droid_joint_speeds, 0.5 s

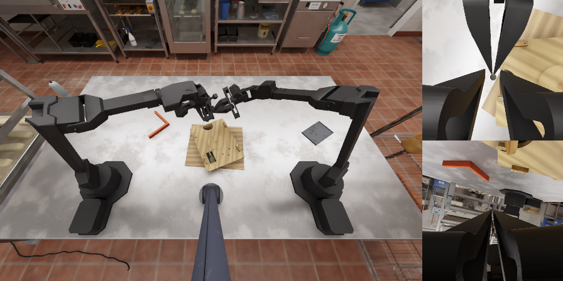R joints 38 26 94 82 60 47, 362 -12 904, -23 90 -36, -89 -34 -29, 2. L joints 63 20 78 -16 56 -4, 348 4 930, 41 -29 -86, -89 -34 -30, 15. Head 0 60. Camera -93 0 1412, 50 0 -87, 0 -100 0

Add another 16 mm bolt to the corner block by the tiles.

[0.00, 0.00, 0.00, 0.00, 0.00, 0.00, 1.00, 0.01, 0.00, -0.01, 0.00, -0.01, 0.00, 0.77, 0.00, 0.00]
